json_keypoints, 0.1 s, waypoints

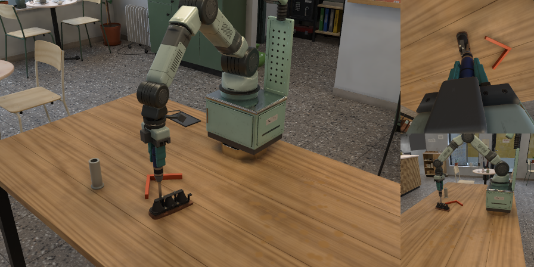R 522 58 192, 0 0 -100, -20 -98 0, 31. Camera 1294 985 883, -65 -62 -45, -69 73 -1
{"arm": {"points": [521.8, 57.6, 312.1, 527.1, 83.2, 192.2, 517.0, 33.0, 192.0]}}

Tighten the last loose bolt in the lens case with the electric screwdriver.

{"arm": {"points": [520.1, 57.8, 309.4, 524.1, 67.5, 189.4, 520.1, 47.9, 189.4]}}
